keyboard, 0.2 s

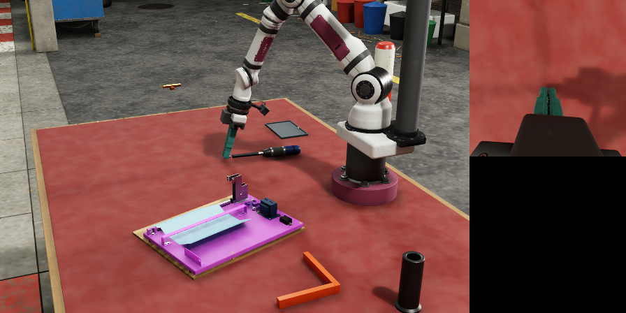R -35 669 1630, -25 97 3, -23 -9 97, 2. Camera 1456, -1 38 92, 100 2 0

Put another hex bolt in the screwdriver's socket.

> d2 x2
